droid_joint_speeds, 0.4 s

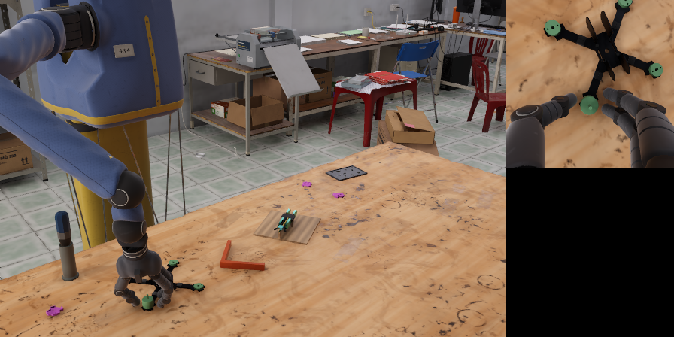R joints 90 45 -124 88 -54 16 77, 733 -351 26, -18 22 -96, 57 82 8, 43, tips 0 -33 176, 15 32 178, -15 32 178. Torso joints 798. Base. Camera 1829 -928 893, -70 60 -38, 65 76 0

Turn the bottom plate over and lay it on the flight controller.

[0.00, 0.00, 0.00, -0.01, 0.00, 0.01, -0.01, 0.81, 0.000, 0.015, 0.000, 0.000, -0.013, 0.000, 0.000, -0.013, 0.000, 0.000, 0.000, 0.000, 0.000]
